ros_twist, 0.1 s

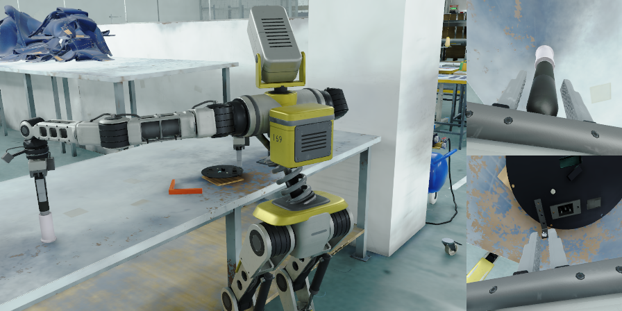R 471 -95 79, -1 0 -100, 87 -49 -1, 14. L 324 696 153, 0 0 -100, 98 -20 0, 52. Base. Camera -1167 860 649, 84 -47 -27, -50 -87 -3

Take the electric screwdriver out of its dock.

right_twist: {linear: {x: 0.000, y: 0.000, z: 0.000}, angular: {x: 0.00, y: 0.00, z: 0.00}}
right_gripper: {position: 0.014}
left_twist: {linear: {x: -0.002, y: 0.000, z: -0.035}, angular: {x: 0.00, y: 0.00, z: 0.00}}
left_gripper: {position: 0.052}
cmd_vel: {linear: {x: 0.000, y: 0.000}, angular: {z: 0.00}}
